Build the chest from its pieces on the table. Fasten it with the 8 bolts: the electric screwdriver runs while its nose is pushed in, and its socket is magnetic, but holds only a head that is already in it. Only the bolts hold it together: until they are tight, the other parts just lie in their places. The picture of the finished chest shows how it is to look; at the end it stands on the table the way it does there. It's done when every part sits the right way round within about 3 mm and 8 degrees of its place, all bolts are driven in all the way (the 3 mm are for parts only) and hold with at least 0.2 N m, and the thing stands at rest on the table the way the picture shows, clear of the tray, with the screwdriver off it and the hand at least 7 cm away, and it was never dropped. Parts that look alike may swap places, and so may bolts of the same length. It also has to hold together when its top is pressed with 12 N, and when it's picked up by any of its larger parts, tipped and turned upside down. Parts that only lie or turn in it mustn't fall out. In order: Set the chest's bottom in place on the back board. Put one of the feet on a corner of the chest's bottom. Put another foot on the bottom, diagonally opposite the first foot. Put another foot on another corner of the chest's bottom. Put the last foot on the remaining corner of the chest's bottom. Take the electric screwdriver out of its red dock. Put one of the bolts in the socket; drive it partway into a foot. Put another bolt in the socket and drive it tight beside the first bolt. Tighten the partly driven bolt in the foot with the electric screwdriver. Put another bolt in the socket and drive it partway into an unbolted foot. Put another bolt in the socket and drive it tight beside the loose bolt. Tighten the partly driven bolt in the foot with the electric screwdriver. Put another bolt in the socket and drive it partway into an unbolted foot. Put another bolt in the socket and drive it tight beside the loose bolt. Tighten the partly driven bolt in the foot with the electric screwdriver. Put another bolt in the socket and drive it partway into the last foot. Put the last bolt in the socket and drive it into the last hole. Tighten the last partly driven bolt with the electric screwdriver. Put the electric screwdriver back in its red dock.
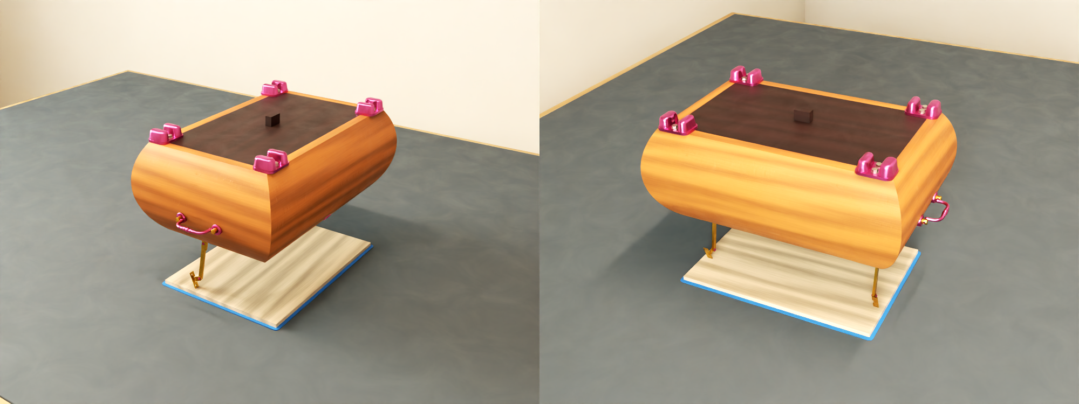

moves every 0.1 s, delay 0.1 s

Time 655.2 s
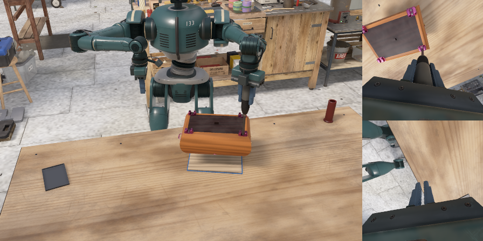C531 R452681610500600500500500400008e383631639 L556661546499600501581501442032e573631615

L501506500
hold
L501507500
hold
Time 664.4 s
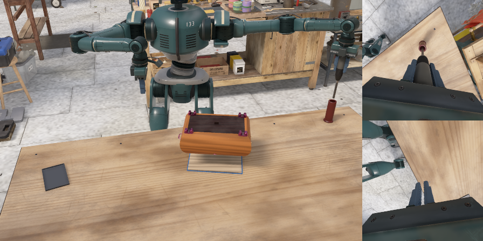C531 R452681609500600500500500400008e383632639 L682676646500600502581501442032e627634694

L500518501
L500524501
L500528501
L500531501
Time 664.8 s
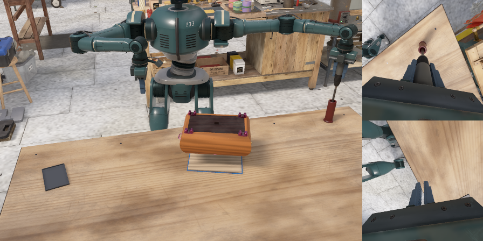C531 R452681609500600500500500400008e383632639 L682685646500600502581501442032e627634696

L500531500
L500530499
L500527500
L500522501
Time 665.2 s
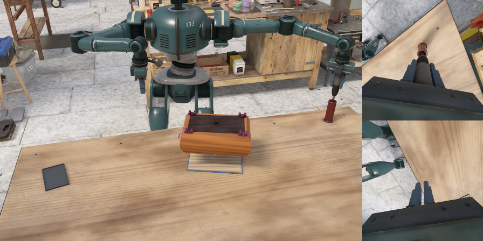C531 R452681609500600500500500400008e383632639 L682699646499600502581501442032e627635695

L500516501
L500511500
L500509500
L500507500
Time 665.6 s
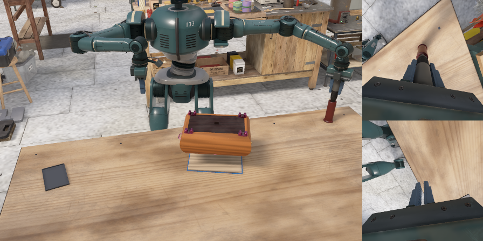C531 R452681609500600500500500400008e383632639 L683706646499600502581501442032e627635694

L500505500
L500503500
hold
hold
hold
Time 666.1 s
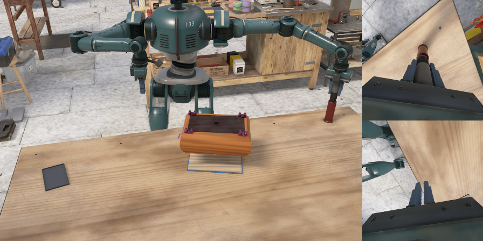C531 R452681609500600500500500400008e383632639 L682707646499600502581502442032e627635693

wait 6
L501502500500500500514
L501501500500500500510
L500500500500500500519
hold
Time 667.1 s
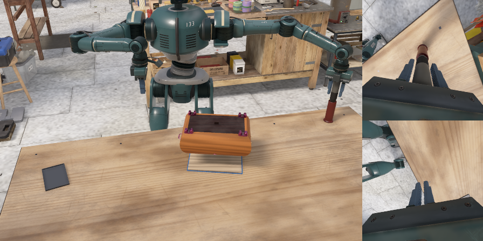C531 R452681609500600500500500400008e383632639 L683708646499600502581502442042e627636693

L500497500
L500491499
L500482499
L500470500
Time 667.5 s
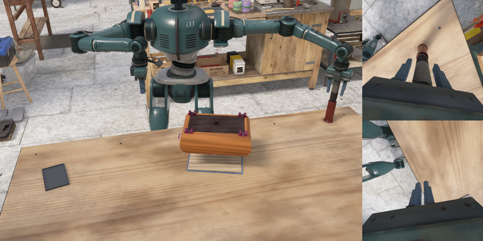C531 R452681609500600500500500400008e383632639 L682705646499600502581502442054e627635693

L500461500
L500458500
L500459500e500501501
L500467500
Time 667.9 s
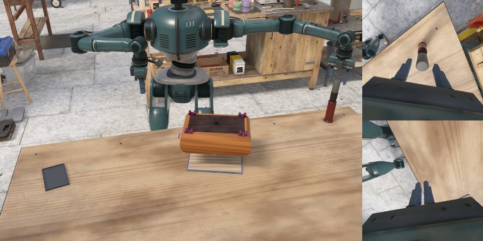C531 R452681609500600500500500400008e383632639 L682689646499600502581501442054e627634696

L500477499
L499488499
hold
L500500500
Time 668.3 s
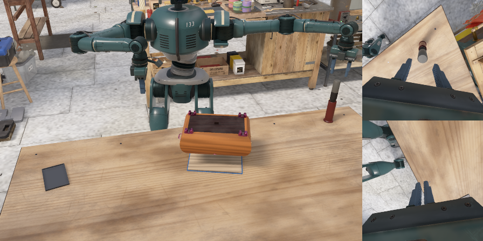C531 R452681609500600500500500400008e383632639 L682680646499600502581502442054e627634695

hold
hold
hold
hold
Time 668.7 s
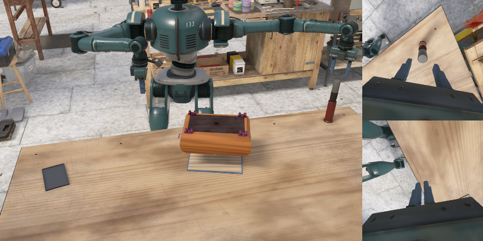C531 R452681609500600500500500400008e383632639 L682680646499600502581502442054e627634695

hold
hold
hold
hold
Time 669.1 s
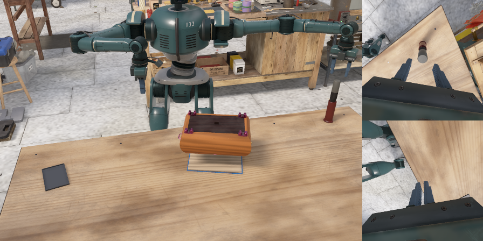C531 R452681609500600500500500400008e383632639 L682680646499600502581502442054e627634695

done
